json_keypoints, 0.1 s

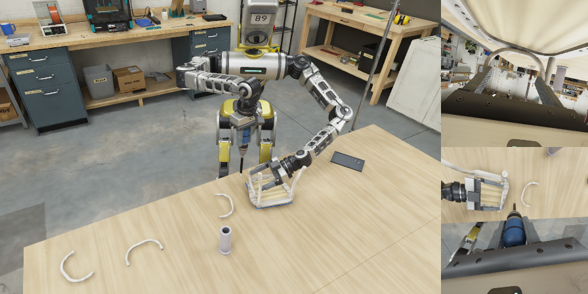R 515 -49 299, 0 -1 -100, 64 -77 1, 35. L 495 18 83, 22 -88 -42, 97 25 -1, 92. Base. Camera 1369 -120 907, -80 -1 -60, -3 100 2
{"right": {"points": [515.1, -48.1, 418.5, 497.6, -28.5, 298.3, 532.7, -70.3, 298.8]}, "left": {"points": [468.8, 123.8, 133.0, 549.2, 31.6, 82.3, 440.9, 4.1, 83.8]}, "base": [0.0, 0.0, 0.000]}

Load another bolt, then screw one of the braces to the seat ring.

{"right": {"points": [515.0, -48.1, 419.6, 500.6, -32.2, 299.4, 529.4, -66.6, 299.8]}, "left": {"points": [468.8, 123.7, 132.6, 551.9, 31.8, 81.8, 436.7, 3.4, 83.4]}}
